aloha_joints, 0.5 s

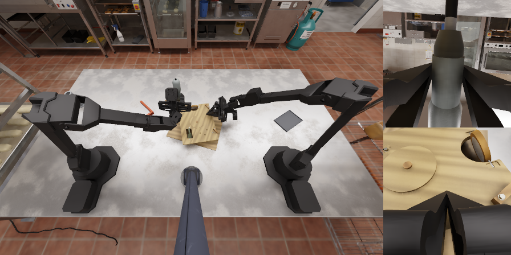R joints 40 16 120 81 31 -112, 345 -97 808, 8 74 -67, 99 -12 0, 0. L joints 73 21 106 -96 67 -53, 379 69 934, 98 -8 -16, 8 100 -1, 29. Head 0 60. Camera -93 0 1412, 50 0 -87, 0 -100 0
[1.271, 0.365, 1.855, -1.678, 1.170, -0.922, 0.44, 0.693, 0.278, 2.093, 1.409, 0.547, -1.951, 0.00, 0.001, 1.046]

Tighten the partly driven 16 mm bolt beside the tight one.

[1.271, 0.365, 1.855, -1.678, 1.170, -0.922, 0.29, 0.693, 0.278, 2.093, 1.409, 0.547, -1.951, 0.00, 0.001, 1.046]
